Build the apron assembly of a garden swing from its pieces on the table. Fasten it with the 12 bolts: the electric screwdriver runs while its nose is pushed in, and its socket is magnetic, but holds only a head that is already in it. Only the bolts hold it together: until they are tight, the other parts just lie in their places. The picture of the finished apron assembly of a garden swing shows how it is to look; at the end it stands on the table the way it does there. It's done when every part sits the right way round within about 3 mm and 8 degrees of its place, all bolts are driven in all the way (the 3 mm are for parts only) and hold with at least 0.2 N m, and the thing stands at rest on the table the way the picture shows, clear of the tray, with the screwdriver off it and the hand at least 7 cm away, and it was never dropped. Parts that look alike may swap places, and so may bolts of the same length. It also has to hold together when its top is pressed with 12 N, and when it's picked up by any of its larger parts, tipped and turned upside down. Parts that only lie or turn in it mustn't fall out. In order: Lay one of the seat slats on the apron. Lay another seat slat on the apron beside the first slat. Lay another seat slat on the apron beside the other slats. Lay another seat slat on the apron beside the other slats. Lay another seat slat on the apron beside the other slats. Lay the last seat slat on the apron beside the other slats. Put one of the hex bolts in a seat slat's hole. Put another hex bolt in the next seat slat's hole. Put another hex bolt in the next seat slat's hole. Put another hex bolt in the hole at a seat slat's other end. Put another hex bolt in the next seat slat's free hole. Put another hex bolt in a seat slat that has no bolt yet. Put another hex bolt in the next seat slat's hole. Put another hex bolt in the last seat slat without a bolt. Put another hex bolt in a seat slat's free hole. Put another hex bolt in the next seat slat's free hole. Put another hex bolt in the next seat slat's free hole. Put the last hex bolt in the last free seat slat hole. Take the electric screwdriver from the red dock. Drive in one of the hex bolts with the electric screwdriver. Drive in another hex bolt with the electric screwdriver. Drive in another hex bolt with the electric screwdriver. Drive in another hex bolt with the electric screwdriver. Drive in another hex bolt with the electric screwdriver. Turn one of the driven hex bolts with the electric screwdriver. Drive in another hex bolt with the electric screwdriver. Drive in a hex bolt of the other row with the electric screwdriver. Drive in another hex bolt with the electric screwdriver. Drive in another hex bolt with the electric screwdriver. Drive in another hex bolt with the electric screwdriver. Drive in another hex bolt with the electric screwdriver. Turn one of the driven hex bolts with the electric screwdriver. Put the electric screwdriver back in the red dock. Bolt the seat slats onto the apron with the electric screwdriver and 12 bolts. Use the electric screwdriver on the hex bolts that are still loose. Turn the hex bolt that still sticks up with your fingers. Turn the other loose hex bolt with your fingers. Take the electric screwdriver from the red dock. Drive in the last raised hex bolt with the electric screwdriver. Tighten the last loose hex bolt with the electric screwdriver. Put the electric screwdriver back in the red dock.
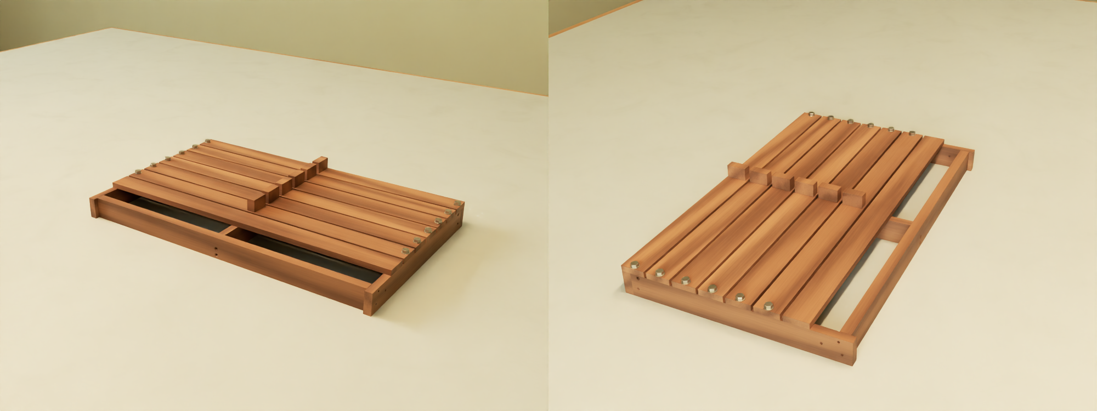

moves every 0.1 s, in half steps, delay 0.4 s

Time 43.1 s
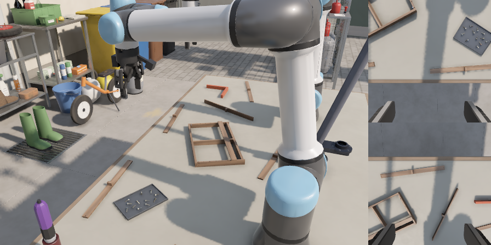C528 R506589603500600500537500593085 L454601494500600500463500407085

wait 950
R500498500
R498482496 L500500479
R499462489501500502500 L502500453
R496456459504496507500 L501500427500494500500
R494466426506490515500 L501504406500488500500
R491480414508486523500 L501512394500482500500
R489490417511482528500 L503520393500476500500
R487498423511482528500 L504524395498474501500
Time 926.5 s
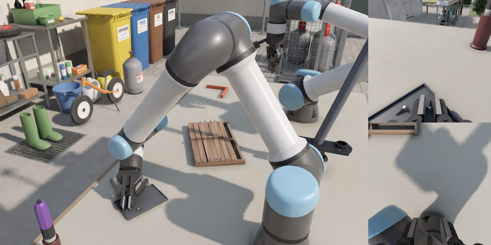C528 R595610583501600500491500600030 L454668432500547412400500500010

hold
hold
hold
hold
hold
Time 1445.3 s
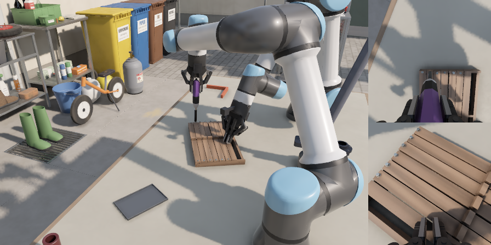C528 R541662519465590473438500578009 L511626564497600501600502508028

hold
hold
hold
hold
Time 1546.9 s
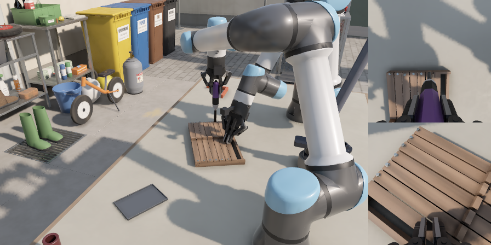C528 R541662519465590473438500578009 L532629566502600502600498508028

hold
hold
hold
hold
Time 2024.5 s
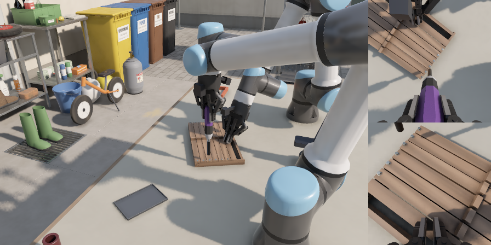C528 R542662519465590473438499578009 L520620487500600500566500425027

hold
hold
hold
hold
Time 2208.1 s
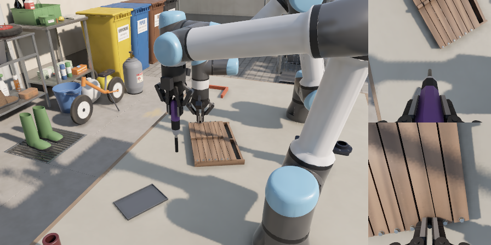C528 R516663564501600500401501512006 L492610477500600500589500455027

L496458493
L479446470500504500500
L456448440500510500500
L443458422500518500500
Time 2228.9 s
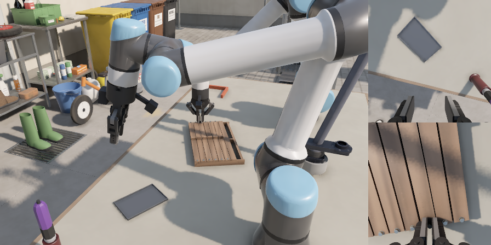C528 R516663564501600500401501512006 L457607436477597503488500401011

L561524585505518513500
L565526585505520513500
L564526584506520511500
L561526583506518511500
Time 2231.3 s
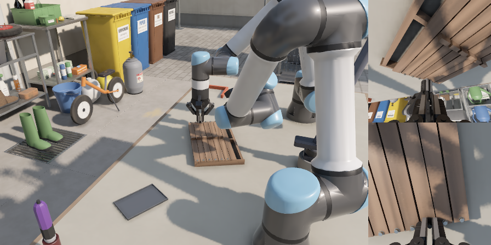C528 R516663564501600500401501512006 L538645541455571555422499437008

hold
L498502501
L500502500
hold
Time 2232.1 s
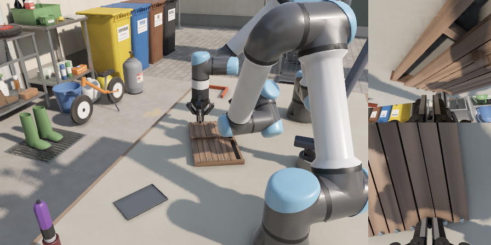C528 R516663564501600500401501512006 L541654545455570556422500438008

hold
hold
hold
hold
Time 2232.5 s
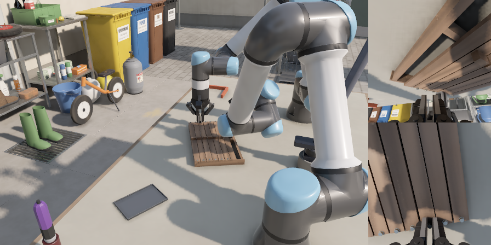C528 R516663564501600500401501512006 L541654545455570556422500438008

hold
hold
hold
hold
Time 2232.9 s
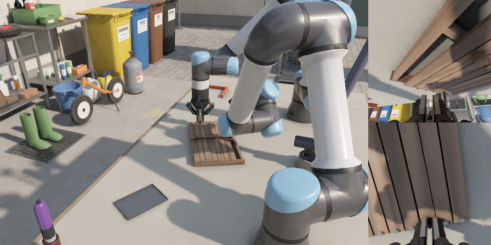C528 R516663564501600500401501512006 L541654545455570556422500438008

hold
hold
hold
hold
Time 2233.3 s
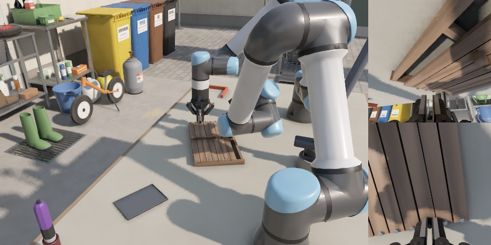C528 R516663564501600500401501512006 L541654545455570556422500438008

hold
hold
L500504500
L500508500
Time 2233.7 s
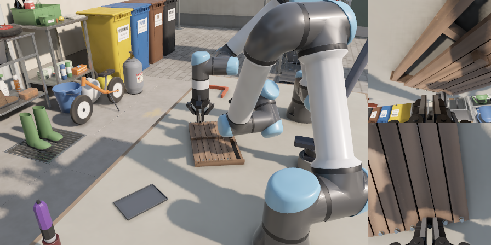C528 R516663564501600500401501512006 L541654545455570556422500438008

L500512500
L498512501
L499512503
L501512502
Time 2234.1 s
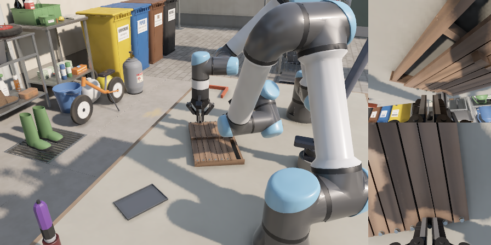C528 R516663564501600500401501512006 L541655545455570556422500438008

L500512500
L498512501
L498512501
L501510502
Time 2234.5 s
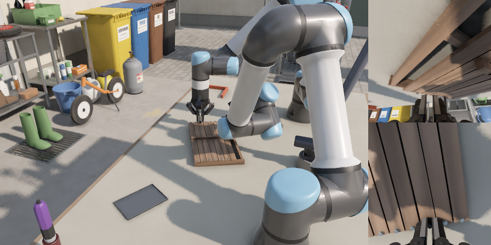C528 R516663564501600500401501512006 L541657545455570556422500438008

L501512502
L500512500
L500510500
L500506500
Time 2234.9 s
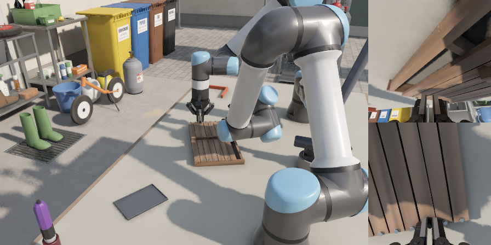C528 R516663564501600500401501512006 L541660545455570556422500438008

L500506500
hold
L500504500
L500506500
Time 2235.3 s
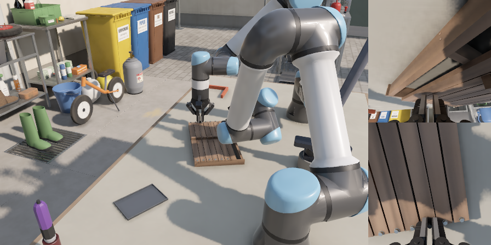C528 R516663564501600500401501512006 L541662545455570556422500438008

L500506500
L500500500
hold
hold
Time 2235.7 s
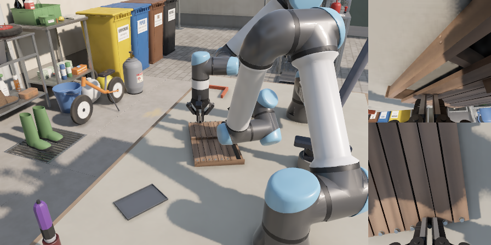C528 R516663564501600500401501512006 L541662545455570556422500438008

hold
hold
hold
hold
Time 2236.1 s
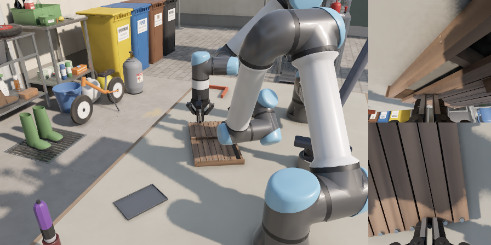C528 R516663564501600500401501512006 L541662545455570556422500438008

hold
hold
L500502500
L500506500
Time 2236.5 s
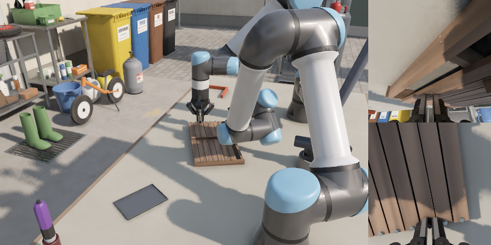C528 R516663564501600500401501512006 L541662545455570556422500438008

L500512500
L500518500
L500524500
L500528500
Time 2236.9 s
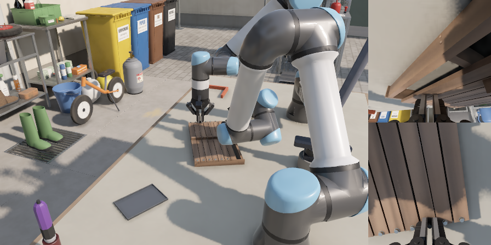C528 R516663564501600500401501512006 L541662545455570556422500438008

hold
L500530500
hold
L500532500
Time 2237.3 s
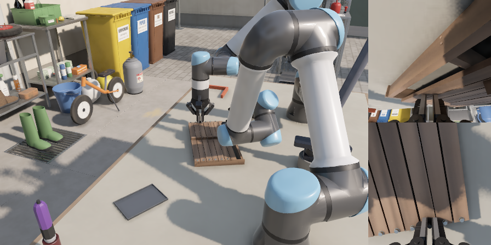C528 R516663564501600500401501512006 L541662545455568557422500438008

hold
hold
hold
hold
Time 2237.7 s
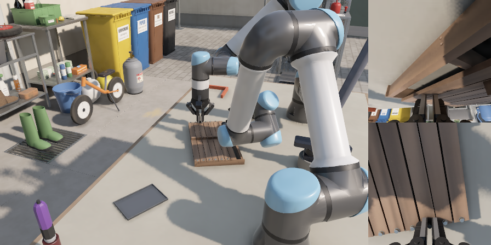C528 R516663564501600500401501512006 L541662545454568557422500438008

hold
hold
hold
hold
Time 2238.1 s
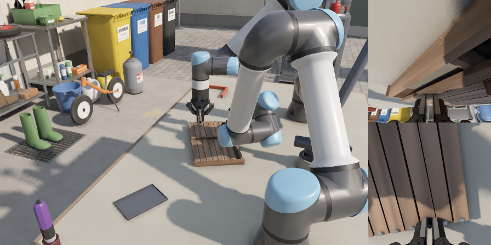C528 R516663564501600500401501512006 L541662545454568557422500438008

hold
hold
hold
hold
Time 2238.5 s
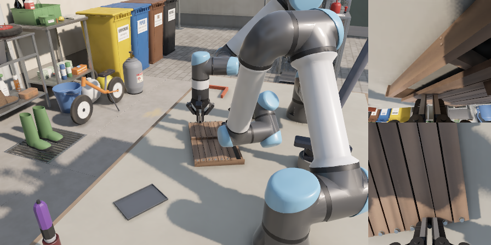C528 R516663564501600500401501512006 L541662545454568557422500438008

hold
hold
hold
hold
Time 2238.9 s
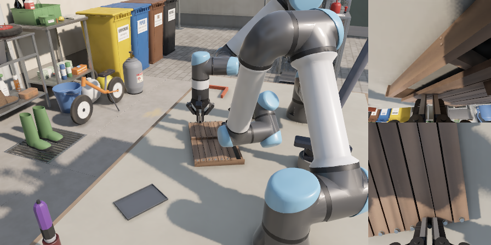C528 R516663564501600500401501512006 L541662545454568557422500438008

hold
hold
hold
hold
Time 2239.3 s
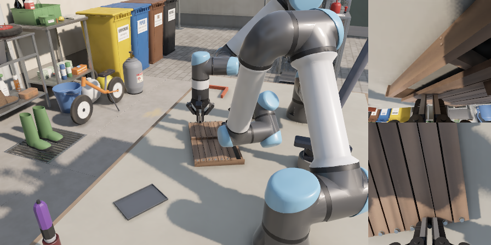C528 R516663564501600500401501512006 L541662545454568557422500438008

hold
hold
hold
hold
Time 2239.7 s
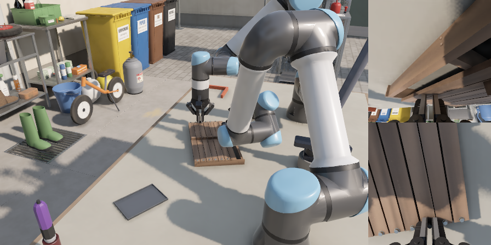C528 R516663564501600500401501512006 L541662545454568557422500438008

hold
hold
hold
hold
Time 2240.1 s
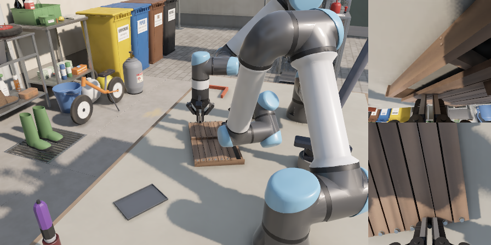C528 R516663564501600500401501512006 L541662545454568557422500438008

hold
hold
hold
hold
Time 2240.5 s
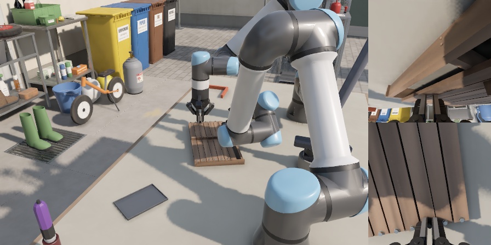C528 R516663564501600500401501512006 L541662545454568557422500438008

hold
hold
hold
hold
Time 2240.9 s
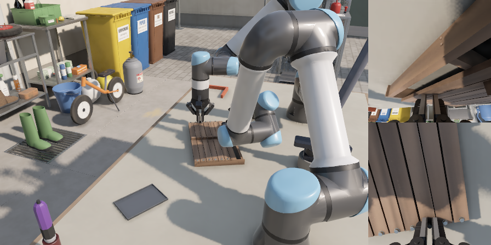C528 R516663564501600500401501512006 L541662545454568557422500438008

hold
hold
hold
hold
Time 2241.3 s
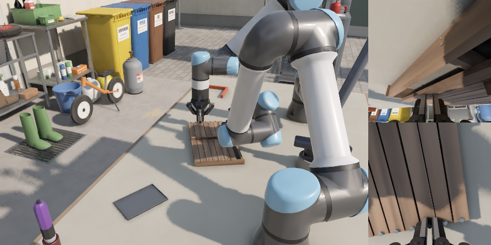C528 R516663564501600500401501512006 L541662545454568557422500438008

hold
hold
hold
hold
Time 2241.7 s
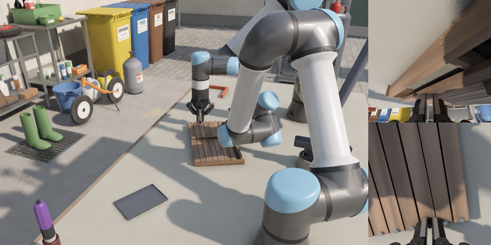C528 R516663564501600500401501512006 L541662545454568557422500438008

hold
hold
hold
hold
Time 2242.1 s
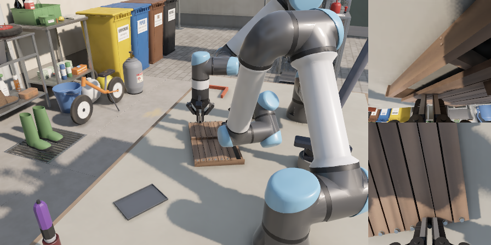C528 R516663564501600500401501512006 L541662545454568557422500438008

hold
hold
hold
hold
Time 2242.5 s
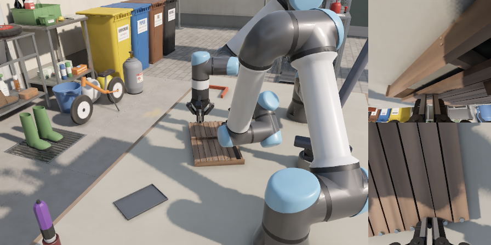C528 R516663564501600500401501512006 L541662545454568557422500438008

hold
hold
hold
hold
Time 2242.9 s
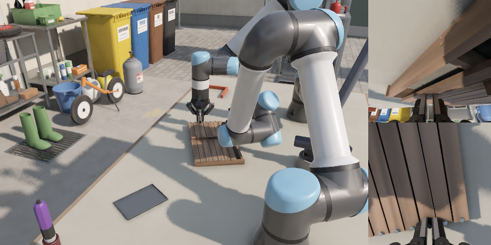C528 R516663564501600500401501512006 L541662545454568557422500438008

hold
hold
hold
hold
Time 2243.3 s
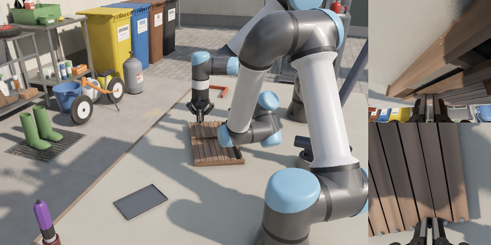C528 R516663564501600500401501512006 L541662545454568557422500438008

hold
hold
hold
hold
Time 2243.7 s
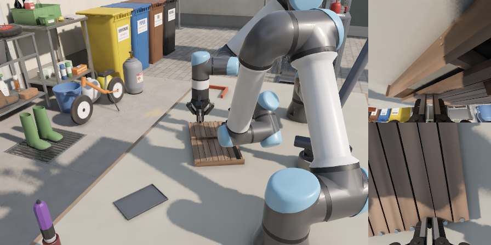C528 R516663564501600500401501512006 L541662545454568557422500438008

hold
hold
hold
hold
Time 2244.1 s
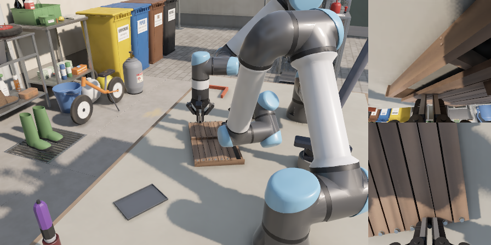C528 R516663564501600500401501512006 L541662545454568557422500438008

hold
hold
hold
hold
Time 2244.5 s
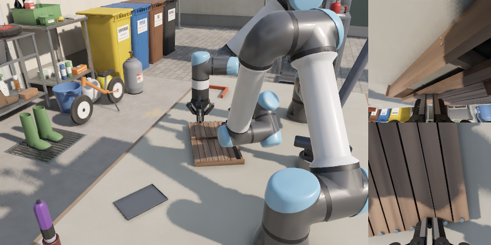C528 R516663564501600500401501512006 L541662545454568557422500438008

hold
hold
hold
hold
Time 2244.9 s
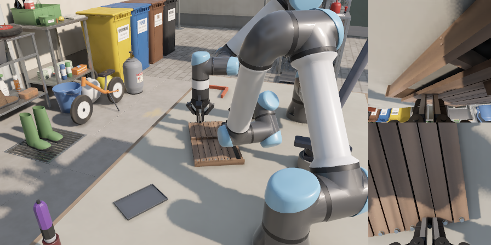C528 R516663564501600500401501512006 L541662545454568557422500438008

hold
hold
hold
hold
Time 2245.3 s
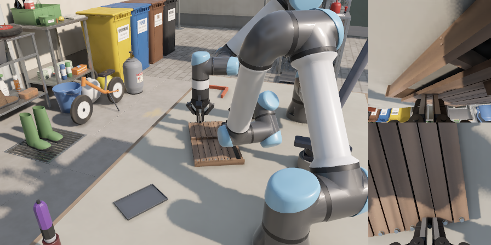C528 R516663564501600500401501512006 L541662545454568557422500438008

hold
hold
hold
R501516502
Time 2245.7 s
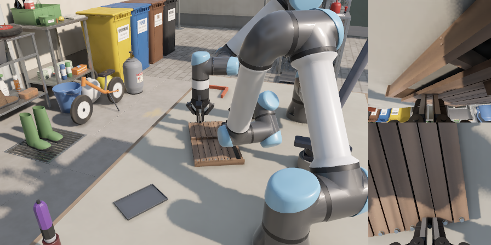C528 R516663564501600500401501512006 L541662545454568557422500438008

R501514502
R501510502
R501508502
R501506502
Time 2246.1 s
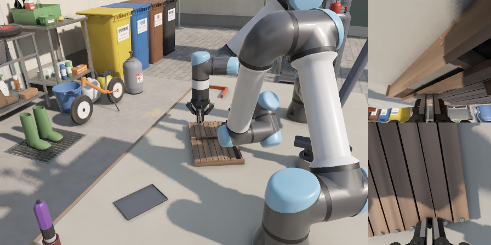C528 R516663564501600500401501512006 L541662545454568557422500438008

R501506502502500499514
R501506502502500499504
hold
R501502502
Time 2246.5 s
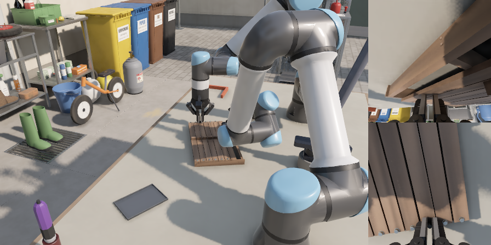C528 R516663564501600500401501512006 L541662545454568557422500438008

R500500500
hold
hold
hold
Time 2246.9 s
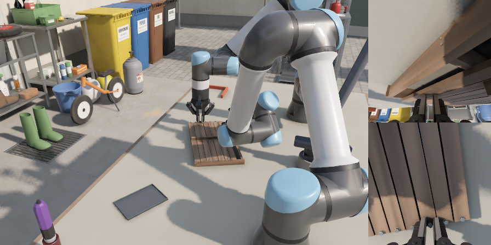C528 R516663564501600500401501512010 L541662545454568557422500438008

hold
hold
hold
hold
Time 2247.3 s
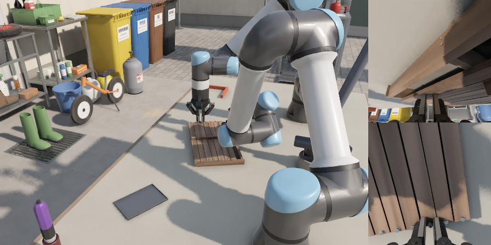C528 R516663564501600501401501512010 L541662545454568557422500438008

hold
hold
hold
hold
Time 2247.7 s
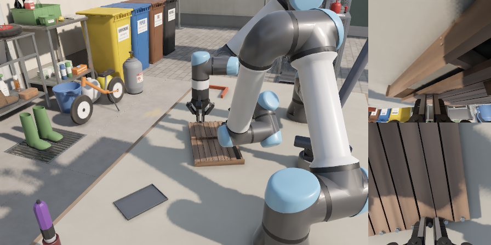C528 R516663564501600501401501512010 L541662545454568557422500438008

hold
hold
hold
hold
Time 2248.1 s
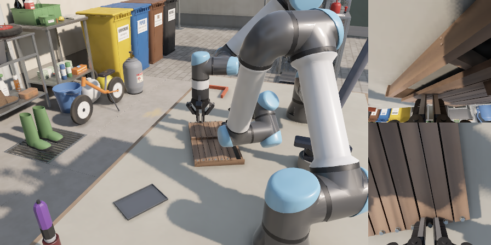C528 R516663564501600501401501512010 L541662545454568557422500438008

hold
hold
hold
hold
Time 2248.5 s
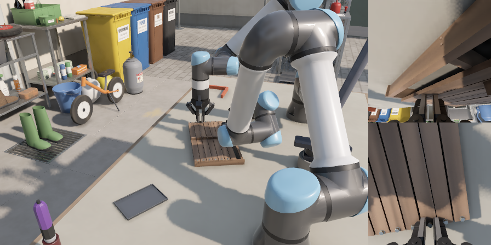C528 R516663564501600501401501512010 L541662545454568557422500438008

hold
hold
hold
hold
